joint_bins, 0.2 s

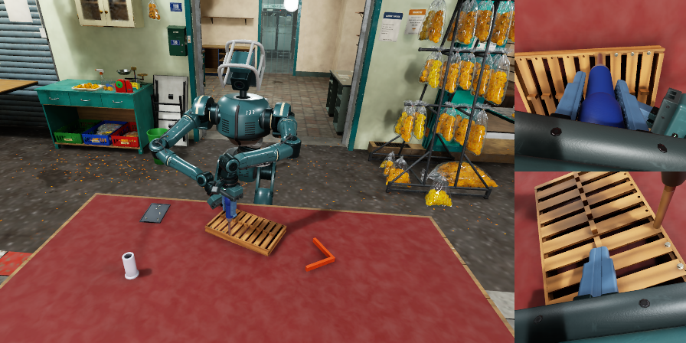R joints 66 26 -94 95 -126 24 15, 484 81 824, 33 74 -59, 91 -41 0, 0. L joints 87 16 -87 62 -94 90 14, 578 91 915, 1 -1 -100, -52 -85 0, 36. Torso joints 361. Base. Camera 1544 399 1625, -87 -18 -47, -22 98 3

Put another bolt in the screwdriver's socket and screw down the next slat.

128 128 128 128 128 128 128 1 128 128 128 128 128 128 128 0 128 128 128 128
